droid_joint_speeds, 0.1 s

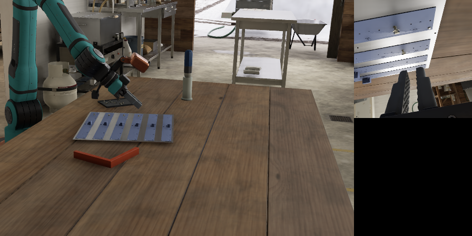R joints 51 5 118 62 43 -97, 596 -440 55, 74 5 -67, -6 100 1, 11. Base. Camera 667 -2103 502, 4 96 -29, 100 -3 3

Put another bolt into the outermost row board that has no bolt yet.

[-0.15, -0.11, -0.04, -0.86, 0.31, 0.51, 0.90, 0.000, 0.000, 0.00]
